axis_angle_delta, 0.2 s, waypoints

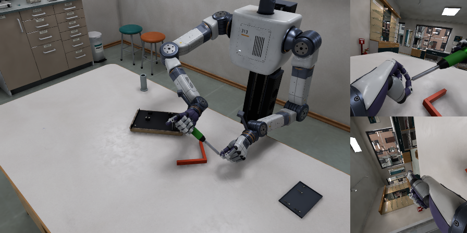R 674 53 243, 52 62 58, 82 -19 -54, 0, tips 54 100 78, 23 34 62, 5 29 64, -11 31 69, -28 42 75. L 589 170 70, 70 -49 -52, -70 -60 -39, 0, tips 17 -40 106, 19 -52 107, 7 -45 63, -10 -43 56, -22 -42 51. Base. Camera 1298 573 856, -59 -55 -59, -68 74 0

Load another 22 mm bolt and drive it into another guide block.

right position: 0.0 0.0 0.1; rotation: 0.32 0.95 -0.02 0.2; thumb: 0.0 0.0 0.0; index: -0.1 0.1 0.0; middle: 0.0 0.3 -0.5; ring: 0.0 0.2 -0.3; little: 0.0 0.1 0.0
left position: -0.1 0.1 0.0; rotation: -0.91 0.29 0.29 0.1; thumb: 0.0 -0.4 -0.2; index: 0.1 0.3 -0.2; middle: 0.0 0.1 0.0; ring: 0.0 0.0 0.0; little: 0.1 0.1 0.1
